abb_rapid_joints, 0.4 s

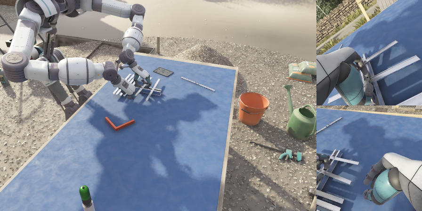R joints 80 64 -73 103 82 -54 48, 667 -270 121, -33 46 -82, 93 0 -38, 12, tips 21 42 153, 33 74 155, 9 74 154. L joints 100 26 -111 104 29 -70 100, 688 -35 33, 4 0 -100, -100 0 -4, 12, tips 24 -36 133, 26 -81 135, 9 -55 92. Torso joints 487. Base. Camera 1231 -1429 968, -24 77 -59, 95 30 2
T_ROB_R: MoveAbsJ [79.7,64.4,-72.6,102.8,81.8,-54.4,48.4], vmax, fine, tool0;
T_ROB_R: g_MoveTo 12.2;
T_ROB_R: Set_thumb [21.3,41.6,153.3];
T_ROB_R: Set_index [33.4,74.1,154.8];
T_ROB_R: Set_middle [8.8,74.2,154.5];
T_ROB_L: MoveAbsJ [99.5,25.5,-110.7,104.3,29.0,-69.9,100.5], vmax, fine, tool0;
T_ROB_L: g_MoveTo 12.0;
T_ROB_L: Set_thumb [24.0,-35.7,133.3];
T_ROB_L: Set_index [25.7,-81.4,135.5];
T_ROB_L: Set_middle [8.7,-54.7,92.3];
Set_torso [486.9];
Set_base [0.0,0.0,0.0];

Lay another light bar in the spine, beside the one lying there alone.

T_ROB_R: MoveAbsJ [79.6,64.3,-72.7,102.8,81.8,-54.4,48.4], vmax, fine, tool0;
T_ROB_R: g_MoveTo 12.4;
T_ROB_R: Set_thumb [21.3,41.3,153.6];
T_ROB_R: Set_middle [8.8,74.4,154.6];
T_ROB_L: MoveAbsJ [101.2,26.0,-110.3,106.0,30.7,-70.8,100.0], vmax, fine, tool0;
T_ROB_L: g_MoveTo 12.2;
T_ROB_L: Set_thumb [24.1,-35.8,133.3];
T_ROB_L: Set_index [26.3,-81.6,135.3];
T_ROB_L: Set_middle [8.8,-54.8,92.5];
Set_base [0.1,-0.2,0.0];
